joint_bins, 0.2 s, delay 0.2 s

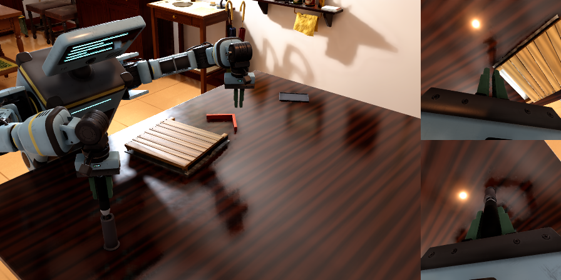R joints 143 35 -94 71 -78 101 77, 619 -258 197, 0 -1 -100, -64 -77 0, 29. L joints 142 59 -86 84 -83 110 -19, 542 422 210, 0 0 -100, -71 -70 0, 8. Torso joints 278. Base. Camera 1493 -753 920, -59 63 -50, 73 68 0

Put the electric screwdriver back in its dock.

126 129 128 129 127 126 128 0 128 128 128 128 128 128 128 20 128 128 128 128
